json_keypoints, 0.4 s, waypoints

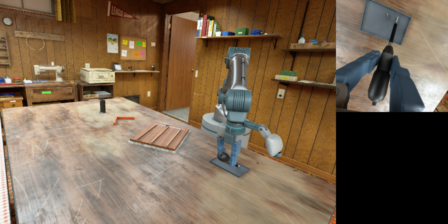R 563 372 841, -15 -1 -99, -6 100 0, 30. Base. Camera 1193 682 1213, -64 -71 -28, -75 66 7
{"arm": {"points": [580.4, 372.9, 960.1, 564.5, 346.8, 841.4, 561.4, 396.9, 841.4]}, "base": [0.0, 0.0, 0.000]}

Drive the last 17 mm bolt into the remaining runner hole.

{"arm": {"points": [571.5, 373.6, 957.5, 555.4, 351.8, 838.8, 552.8, 393.1, 838.8]}}
